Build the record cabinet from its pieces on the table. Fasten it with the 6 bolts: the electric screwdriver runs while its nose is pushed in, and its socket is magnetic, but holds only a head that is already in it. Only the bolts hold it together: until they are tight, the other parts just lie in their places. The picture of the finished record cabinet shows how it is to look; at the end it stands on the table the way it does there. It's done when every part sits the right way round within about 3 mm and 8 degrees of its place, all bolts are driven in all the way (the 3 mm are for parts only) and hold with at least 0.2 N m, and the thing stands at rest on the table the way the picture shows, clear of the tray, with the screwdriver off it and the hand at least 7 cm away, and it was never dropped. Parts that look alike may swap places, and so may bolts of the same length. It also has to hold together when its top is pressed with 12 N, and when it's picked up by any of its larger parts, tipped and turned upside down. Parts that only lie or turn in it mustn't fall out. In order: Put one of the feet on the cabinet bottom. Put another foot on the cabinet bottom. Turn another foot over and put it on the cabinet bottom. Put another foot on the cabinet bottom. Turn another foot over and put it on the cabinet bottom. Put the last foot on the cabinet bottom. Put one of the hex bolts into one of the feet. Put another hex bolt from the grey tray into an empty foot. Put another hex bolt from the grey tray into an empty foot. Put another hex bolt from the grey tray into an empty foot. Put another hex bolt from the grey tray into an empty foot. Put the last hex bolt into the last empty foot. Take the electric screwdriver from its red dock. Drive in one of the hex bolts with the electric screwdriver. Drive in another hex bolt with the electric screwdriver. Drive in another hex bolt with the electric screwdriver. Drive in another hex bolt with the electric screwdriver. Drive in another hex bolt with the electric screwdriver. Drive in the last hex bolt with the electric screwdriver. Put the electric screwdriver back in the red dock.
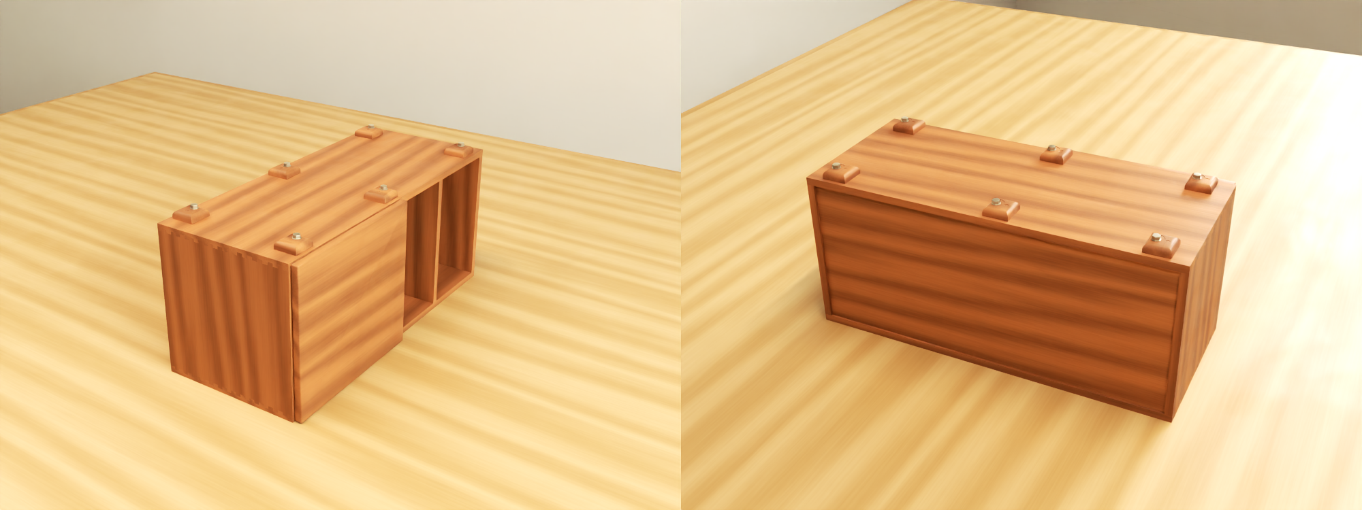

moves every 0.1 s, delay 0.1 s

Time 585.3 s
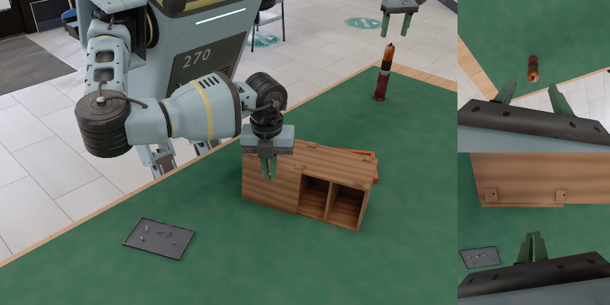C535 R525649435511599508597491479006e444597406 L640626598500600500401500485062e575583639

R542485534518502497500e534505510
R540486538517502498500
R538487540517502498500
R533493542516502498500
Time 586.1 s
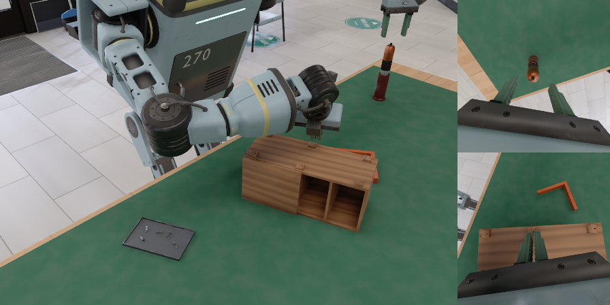C535 R553644466517585550596498472006e470605417 L640626598500600500401500485062e575583639

R500504501
hold
hold
hold
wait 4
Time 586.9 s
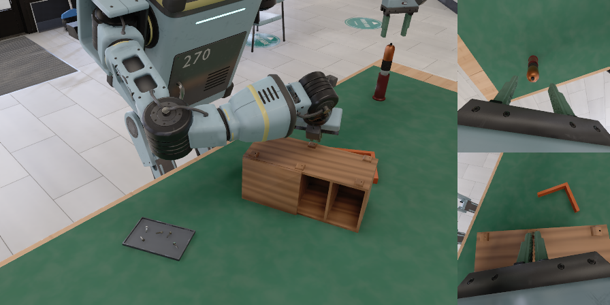C535 R553645467517584552596499471006e470608418 L640626598500600500401500485062e575583639

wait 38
R500501500
R500504500500499500500
R499507501
R499506501
R500504500
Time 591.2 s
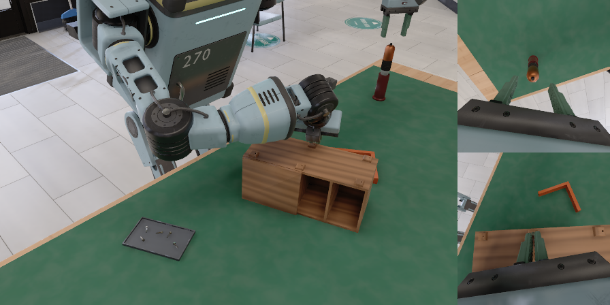C535 R553647467516584552596499472006e470608418 L640626598500600500401500485062e575583639

R500503500
R500503500
R500503500
R500503500
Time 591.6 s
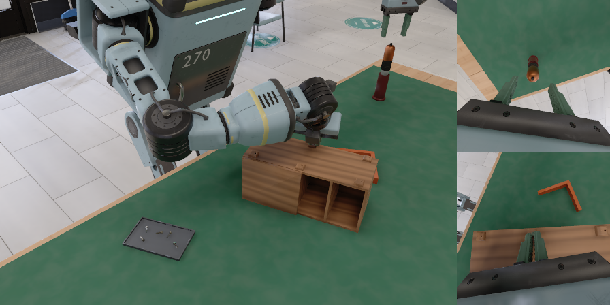C535 R553649467517584552596499472006e470609419 L640626598500600500401500485062e575583639

R500503501
R500504500
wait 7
R500502500
R500499501
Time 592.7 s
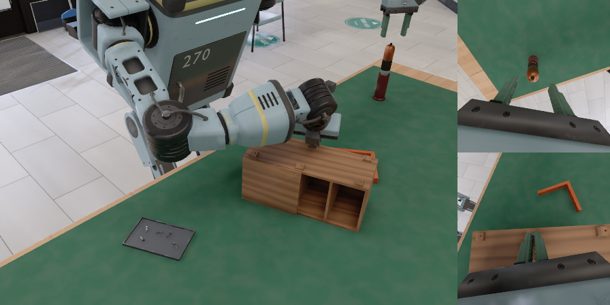C535 R553649467517583553596498472006e470610419 L640626598500600500401500485062e575583639

R500498501
hold
R500500500
R500502500
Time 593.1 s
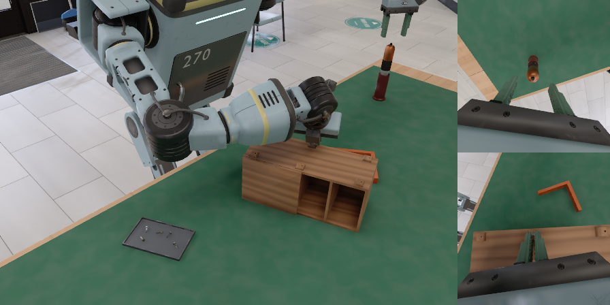C535 R553648467517584552596499472006e470609419 L640626598500600500401500485062e575583639

R500504500
R500504500
hold
hold
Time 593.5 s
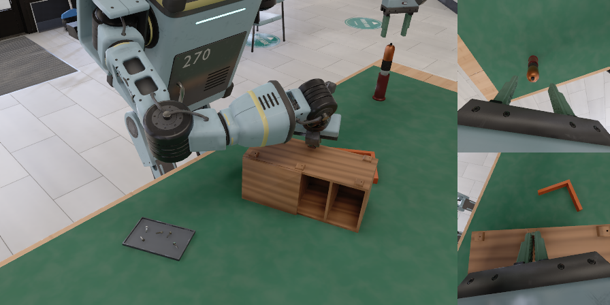C535 R553650467516584552596499472006e470610419 L640626598500600500401500485062e575583639

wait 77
R500502500
R500503500
hold
R500501500500500500514
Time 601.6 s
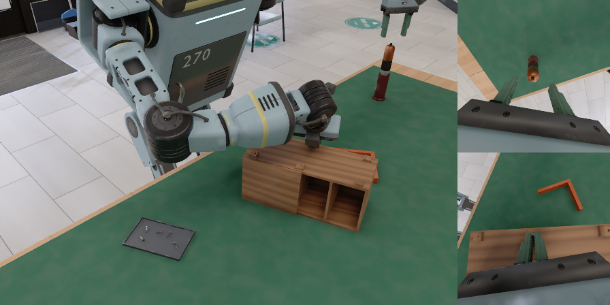C535 R553650467516584552596499472006e470610419 L640626598500600500401500485062e575583639

R500500500500500500504
hold
R499495499
R499490498
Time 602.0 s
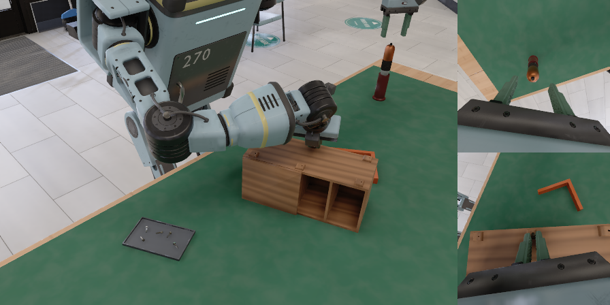C535 R553650467516584552596499472010e470610419 L640626598500600500401500485062e575583639

R496482495499501502500
R490475492498503505518e498481492
R477476486497505510500
R462482480495507514500
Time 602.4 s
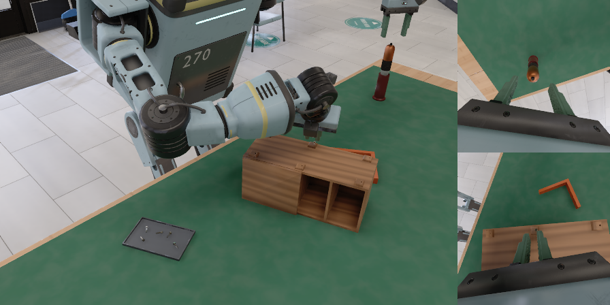C535 R550642464514586550595503469022e469606417 L640626598500600500401500485062e575583639

R453491478494509517500
R450497479493510518500
R449504480492510519500e475487488
R449507480490510519500
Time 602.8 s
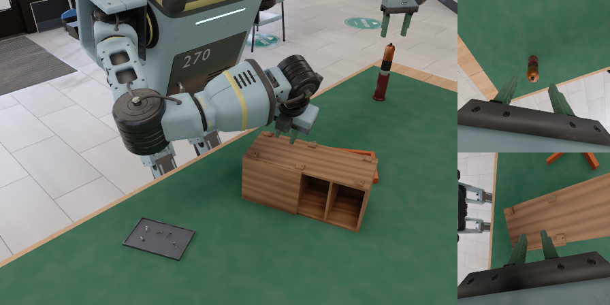C535 R530638455499591541587521455028e460599411 L640626598500600500401500485062e575583639

R449510479489511520500
R451512479489512519500
R450515479488512519500
R450517479486512519500e479495495
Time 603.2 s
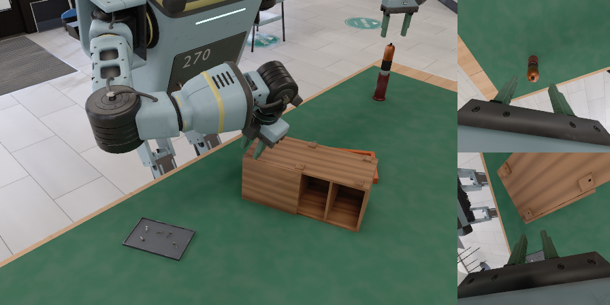C535 R509643446478594528569535437028e449595407 L640626598500600500401500485062e575583639

R452519480485512519500e482491496
R453521480485512518500e484488497
R454522480485511517500e486485497
R455524480484511516500e489490498
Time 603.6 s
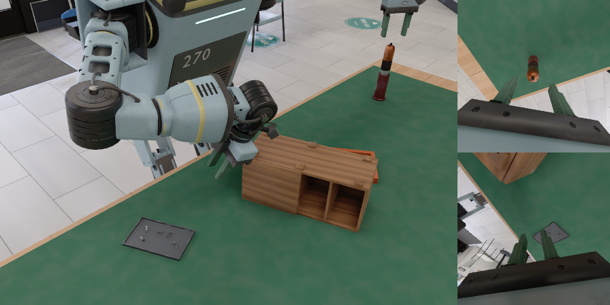C535 R488651438457589513546534418028e440592405 L640626598500600500401500485062e575583639

R458524482483510515500e493493499
R460526482483509514500e495498500
R462530483484508513500
R464533484484508512500
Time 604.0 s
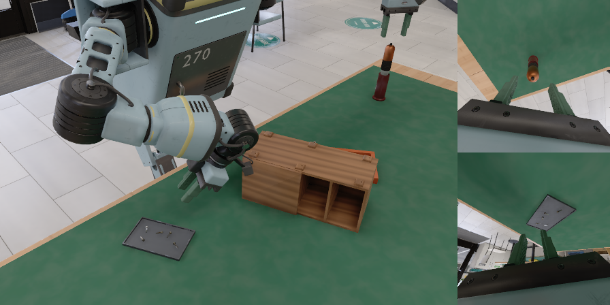C535 R469662430440580500527520406028e436589405 L640626598500600500401500485062e575583639

R469536487485507510500
R476535489487506509500
R485528493491504506500e509515502
R493519497494502503500
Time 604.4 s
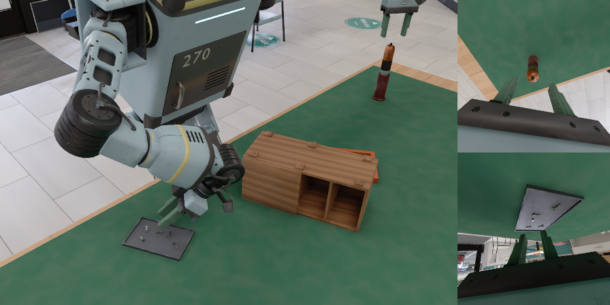C535 R457677424428569492515504401028e436597406 L640626598500600500401500485062e575583639

R498510499
R500502500499500501500
R500500500
R500500500500500500500
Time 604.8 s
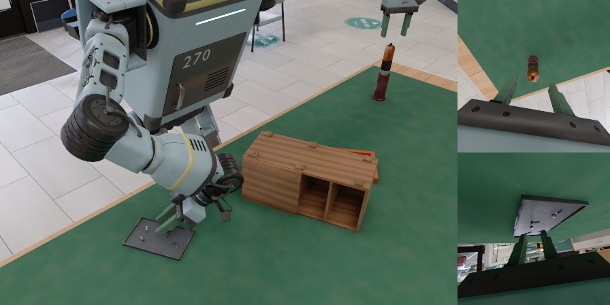C535 R456681424426567490514500401028e438600406 L640626598500600500401500485062e575583639

hold
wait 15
R500501500500500500487
R499503500
R499506500500501500500
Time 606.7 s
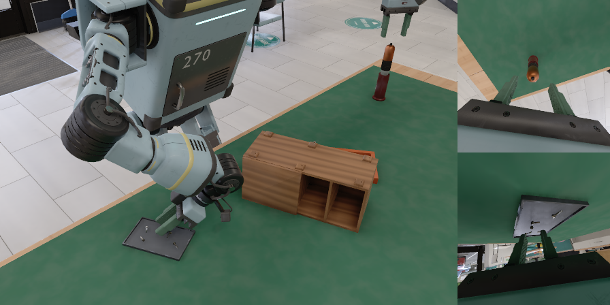C535 R456681424426567490514500401020e438600406 L640626598500600500401500485062e575583639

R500506500
R500505501
R500505500
R500505500
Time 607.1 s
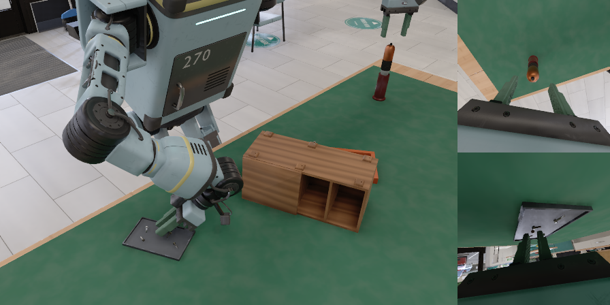C535 R456684424426567490513500401015e439601406 L640626598500600500401500485062e575583639

hold
hold
R500501500500500499485
hold
hold
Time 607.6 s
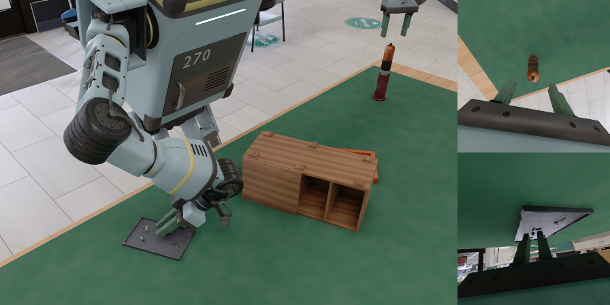C535 R456684424426567490513500401015e439602406 L640626598500600500401500485062e575583639

hold
hold
hold
hold
hold
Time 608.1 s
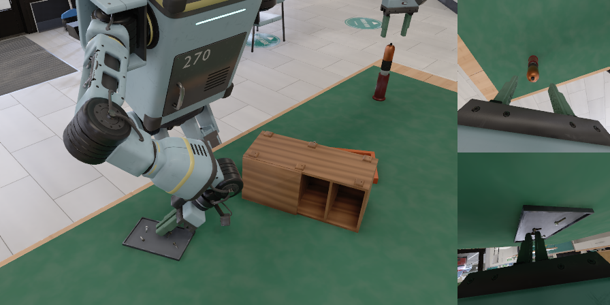C535 R456684424426567490513500401006e439602406 L640626598500600500401500485062e575583639

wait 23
R500498500
R501492500501500499500
R505480501505498498500
R512472503510495496500
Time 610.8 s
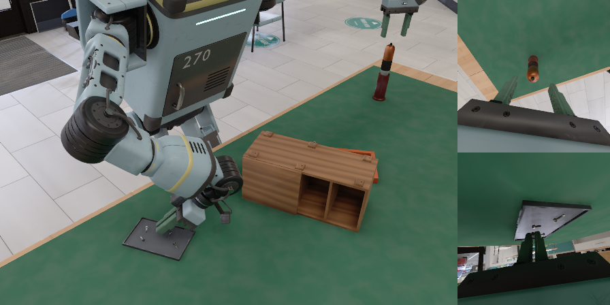C535 R456682424427568491513501401006e438601406 L640626598500600500401500485062e575583639

R527471507515493493500
R539475509519491490500e509484499
R547479511522489488500
R549482511523487487500
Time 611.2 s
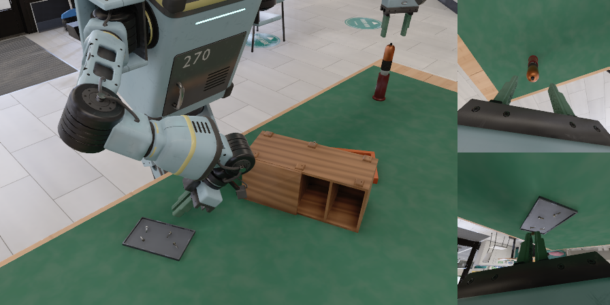C535 R469670427437577500527522406006e438594405 L640626598500600500401500485062e575583639

R549484512523486485500
R549483511522485483500
R549483511522484482500
R550482512521484481500e515498502
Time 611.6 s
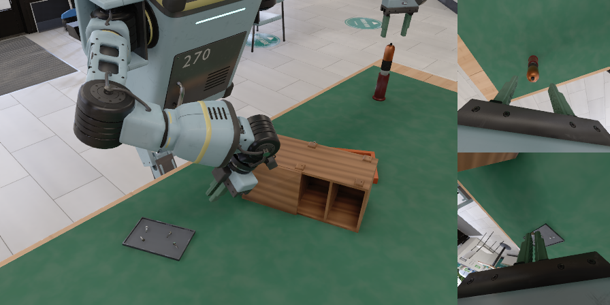C535 R491663432454587516553542426006e444592406 L640626598500600500401500485062e575583639

R549481512520484481500
R549479512519483479500
R549478512518483478500
R548477511516484479500
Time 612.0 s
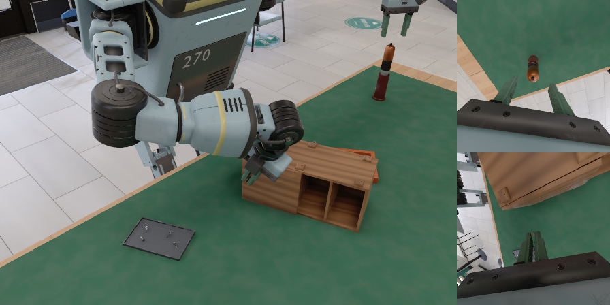C535 R512654437474590534580540456006e450592407 L640626598500600500401500485062e575583639

R548476511514485479500e519501506
R547478511512487479500
R547483510511488480500
R541492509509490483500
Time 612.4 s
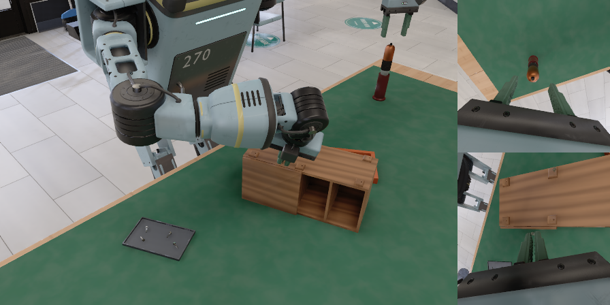C535 R533644442493587549597518481006e459593409 L640626598500600500401500485062e575583639

R527502506505493488500
R512510503503496493500
R502508501501498496500
R500503500
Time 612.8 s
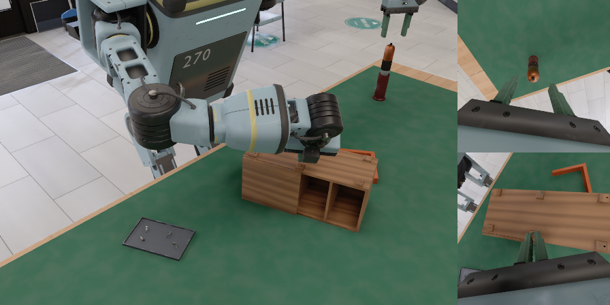C535 R543645444501583555600504492006e465598413 L640626598500600500401500485062e575583639

hold
hold
hold
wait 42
R499502500500501499500
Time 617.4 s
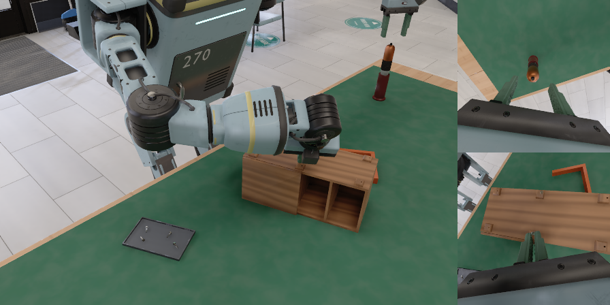C535 R543645444501584555600503492006e465598413 L640626598500600500401500485062e575583639

R498506500500502498500e493500497
R499507500500502498500
R500505499
R500504499
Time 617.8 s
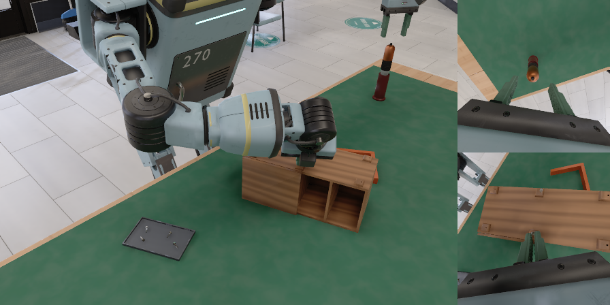C535 R542648444505584555599501490006e463598412 L640626598500600500401500485062e575583639

R500503500
R500503500
R500503500
R500503500
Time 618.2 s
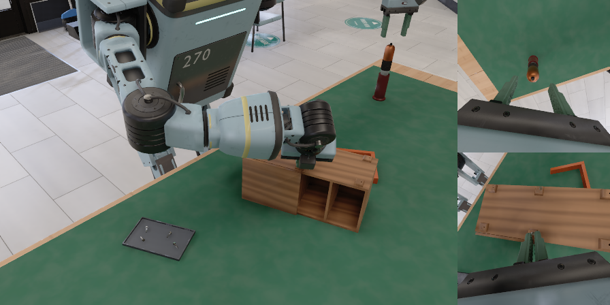C535 R542649444505584555599501490006e463599412 L640626598500600500401500485062e575583639

R500503500
R500504500
hold
hold
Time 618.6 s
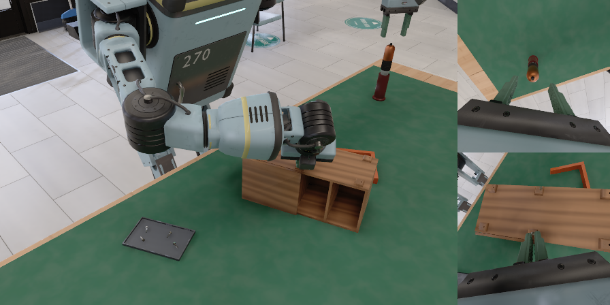C535 R542649444505583555599501490006e463599412 L640626598500600500401500485062e575583639

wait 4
R500502500
R500499500
R500498500
hold
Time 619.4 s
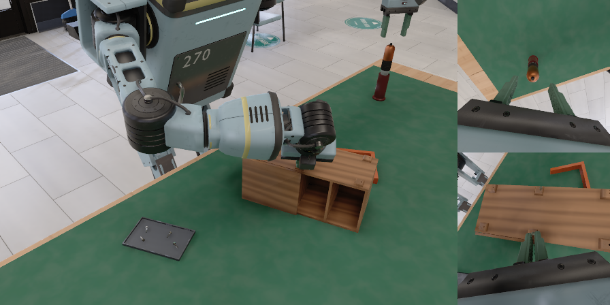C535 R542649444505584555599501490006e463599412 L640626598500600500401500485062e575583639

R500500501
R500502501
R500503501
R500503500
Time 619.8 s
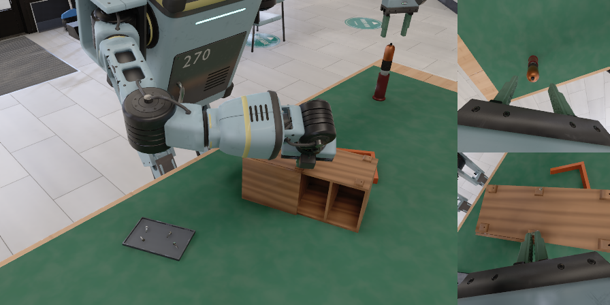C535 R542649444505584554599501490006e463599412 L640626598500600500401500485062e575583639

R500503500
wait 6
R500502500
R500499500
R500498500
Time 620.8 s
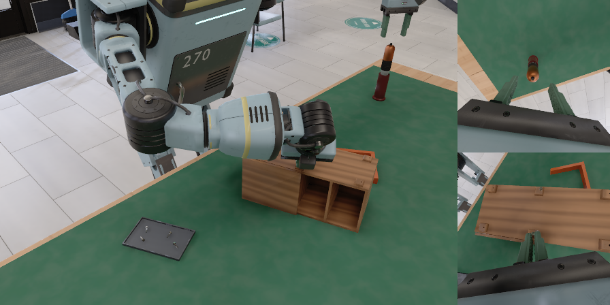C535 R542649444505584555599501490006e463600412 L640626598500600500401500485062e575583639

hold
hold
R501501500
R501503500
R500504500
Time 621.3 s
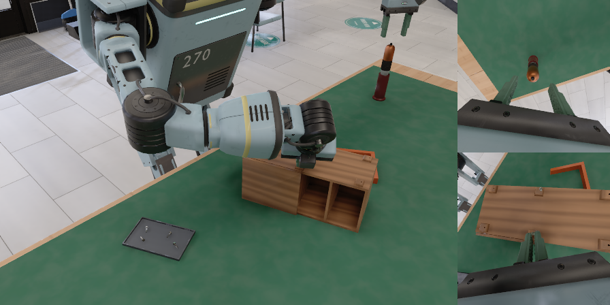C535 R542648444505584554599501490006e463599412 L640626598500600500401500485062e575583639

R499503500
hold
R500501500
hold
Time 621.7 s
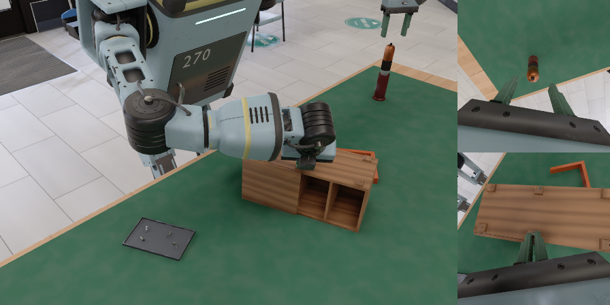C535 R542650444505584554599501490006e463600412 L640626598500600500401500485062e575583639

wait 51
R500501500
R500502500
R500503500
R500501500500500500514
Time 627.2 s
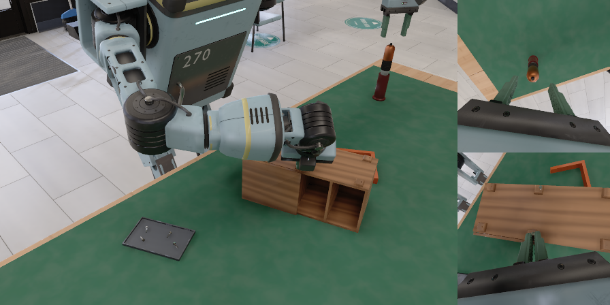C535 R542650444505584555599501490006e463600412 L640626598500600500401500485062e575583639

R500500500500500500504
hold
R500497499
R500492499
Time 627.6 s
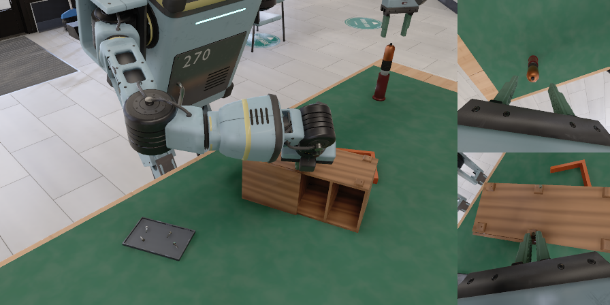C535 R542651444505584555599501490010e463600412 L640626598500600500401500485062e575583639

R497485496500503502500
R492479492501506505518
R479484488501511511500e485487492
R464498486502517518500
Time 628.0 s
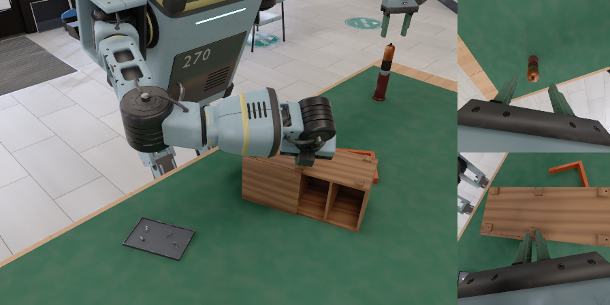C535 R541645442504584555599505486013e462598411 L640626598500600500401500485062e575583639

R453511486502522522500
R451518487501524524500e464500490
R451520489500526526500
R452520490499526528500
